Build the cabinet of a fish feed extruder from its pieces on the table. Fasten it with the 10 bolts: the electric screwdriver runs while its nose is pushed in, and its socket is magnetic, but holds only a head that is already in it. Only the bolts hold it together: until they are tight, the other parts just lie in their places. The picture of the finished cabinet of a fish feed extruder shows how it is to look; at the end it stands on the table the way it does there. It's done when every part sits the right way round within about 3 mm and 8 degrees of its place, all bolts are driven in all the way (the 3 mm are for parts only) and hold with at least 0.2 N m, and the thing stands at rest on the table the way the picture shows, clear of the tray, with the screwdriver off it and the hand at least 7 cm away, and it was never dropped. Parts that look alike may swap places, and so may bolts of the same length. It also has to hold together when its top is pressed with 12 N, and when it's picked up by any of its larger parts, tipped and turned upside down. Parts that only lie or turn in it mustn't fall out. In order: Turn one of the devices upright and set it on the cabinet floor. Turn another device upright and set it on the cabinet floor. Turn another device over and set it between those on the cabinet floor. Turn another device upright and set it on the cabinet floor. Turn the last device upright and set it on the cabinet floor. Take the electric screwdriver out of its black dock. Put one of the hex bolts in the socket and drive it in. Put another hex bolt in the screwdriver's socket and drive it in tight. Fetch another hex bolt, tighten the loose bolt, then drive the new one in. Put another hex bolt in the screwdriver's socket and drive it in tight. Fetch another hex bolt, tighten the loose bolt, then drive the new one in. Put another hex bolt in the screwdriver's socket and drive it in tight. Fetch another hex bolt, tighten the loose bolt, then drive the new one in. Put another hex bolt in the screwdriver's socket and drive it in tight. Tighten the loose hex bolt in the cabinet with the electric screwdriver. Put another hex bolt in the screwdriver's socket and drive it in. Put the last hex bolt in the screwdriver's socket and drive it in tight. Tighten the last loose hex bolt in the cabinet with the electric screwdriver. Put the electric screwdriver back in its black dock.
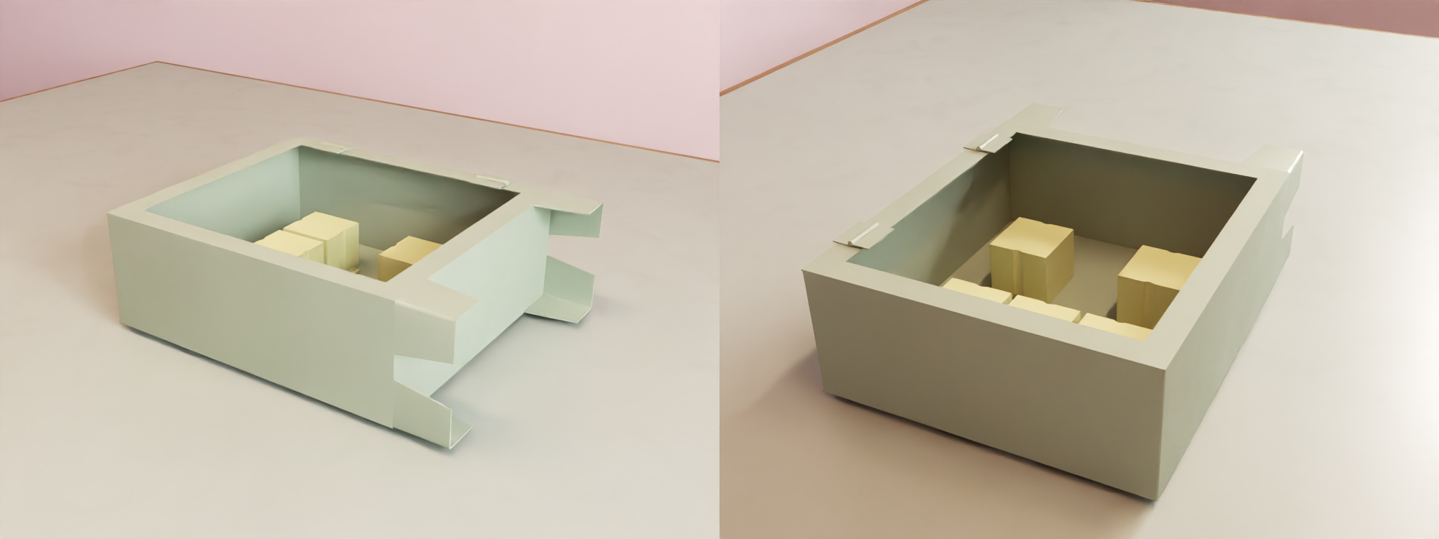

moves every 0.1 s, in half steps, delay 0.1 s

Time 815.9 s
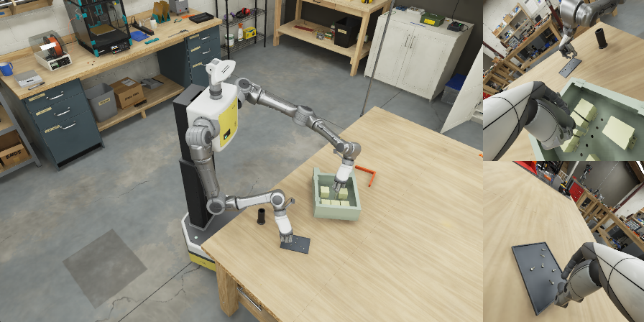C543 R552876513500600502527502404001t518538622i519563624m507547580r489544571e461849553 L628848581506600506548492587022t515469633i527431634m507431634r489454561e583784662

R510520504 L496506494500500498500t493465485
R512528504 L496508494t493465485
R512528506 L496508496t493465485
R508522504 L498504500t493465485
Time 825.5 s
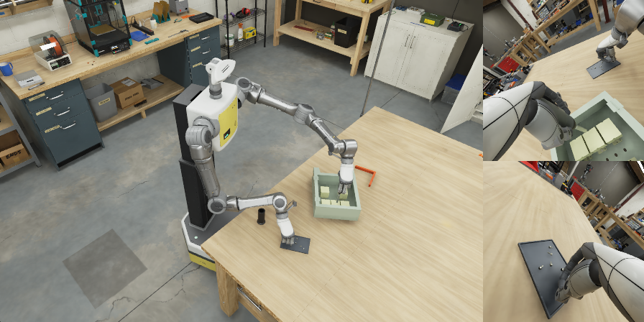C543 R555882514500600502527502404000t519544622i520556623m507548568r489546561e462848554 L626835565503600509506491599022t515469633i527431634m507431634r489454561e583780661

L496542490498488498500t493465485
L498550498t493465485
L498542502t493465485
L496530504t493465485e494512490
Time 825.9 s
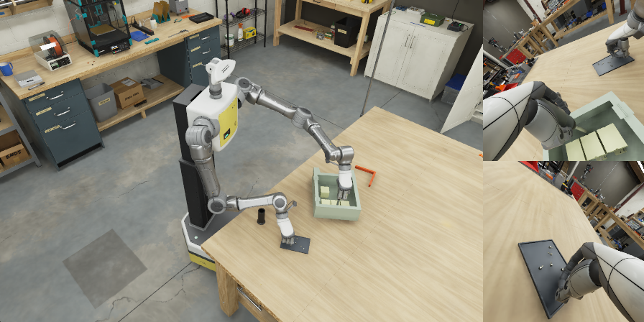C543 R555882514500600502527502404000t519544622i520556623m507548568r489546561e462848554 L626844562503600509498491600022t515469633i527431634m507431634r489454561e581784658

L496514504t493465485
Lt493465485
Lt493465485
L496496502t493465485
Lt493465485
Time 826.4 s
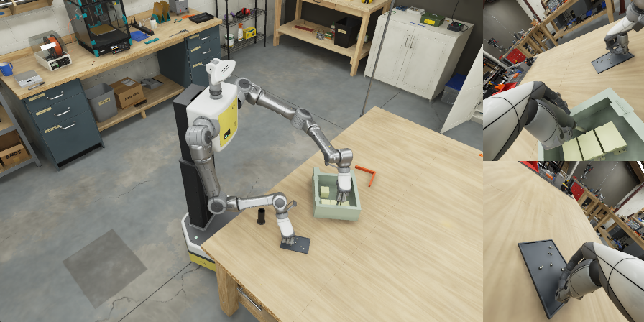C543 R555882514500600502527502404000t519544622i520556623m507548568r489546561e462848554 L626848562503600509498491600022t515469633i527431634m507431634r489454561e581786658

Lt493465485
Lt493465485
R498498502 Lt493465485
Lt493465485
Lt493465485
Lt493465485
Lt493465485
Lt493465485
Lt493465485
Lt493465485
Lt493465485
Lt493465485
Lt493465485
Lt493466485
Lt493466485
Lt493465485
Lt493466486
Lt493466486
Lt493466486
Lt493466486
Lt493466486
Lt493466486
Lt493466486
Lt493466486
Lt493466486
Lt493466486
Lt493466486
Rt501504498 Lt493466486
Lt493466486
Lt493466486
Lt493466486
Lt493466486
Lt493466486
Lt493466486
Lt493466486
Lt493466486
Lt493466486
Lt493466486
Lt493466486
Lt493466486
Lt493466486
Lt493466486
Lt493466486
Lt493466486
Lt493466486m499516493
Lt493466486
Lt493466486
Lt493466486
Lt493466486
Lt493466486
L498496504t493466486
L498502510t493466486
L499508514t493466486
Rt502504499 L500512512t493466486
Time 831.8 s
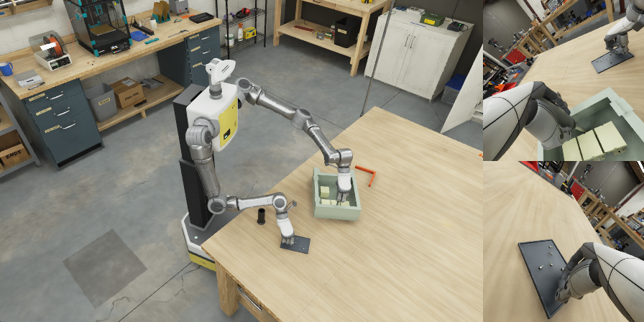C543 R555882514500600502527502404000t519544622i520556623m507548568r489546561e462848554 L626848563503600509498491600022t515469633i527431634m507431634r489454561e581787658

Rt502504499 L500512506t493466486
Rt502504498 L498510504t493466486
Rt502504498 L496508504t493466486
Rt502504498 L496506504500500500500t493466486
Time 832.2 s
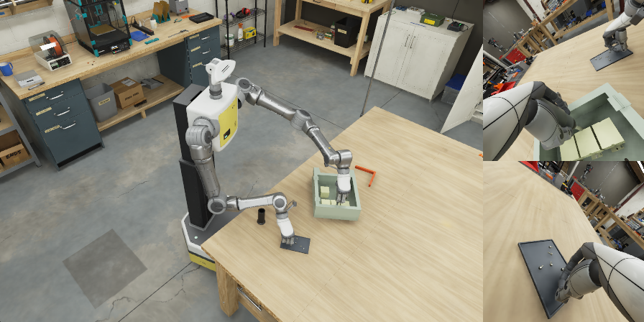C543 R555882514500600502527502404000t519544622i520556623m507548568r489546561e462848554 L626852564503600508498492600022t515469633i527431634m507431634r489454561e580788658

Rt502504498 L498506504t493466486
Rt502504498 L498508504t493466486
Rt502504498 L498508502t493466486
Rt502504499 L496508504t493466486
